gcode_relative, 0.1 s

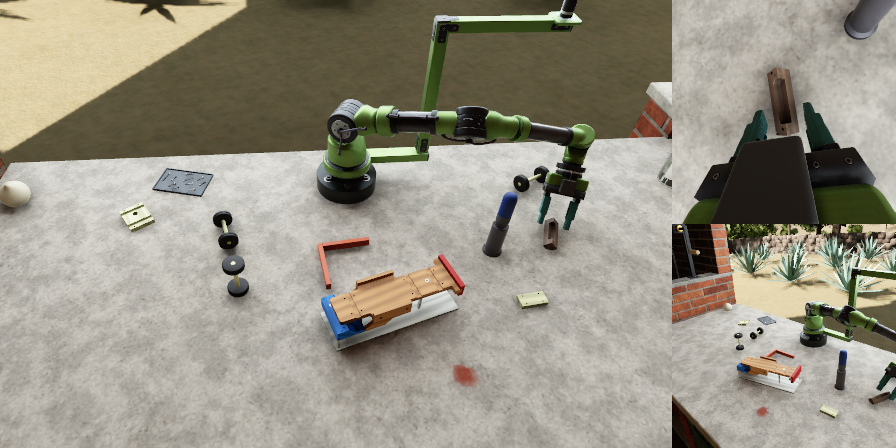R 218 524 790, 52 -24 -82, -40 -91 1, 54. Camera 1060 -115 1685, -70 6 -71, 7 100 1

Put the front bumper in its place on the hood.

G91 G1 X-0.2 Y-0.2 Z-2.3 A0.0 B0.0 C0.0 S54.0
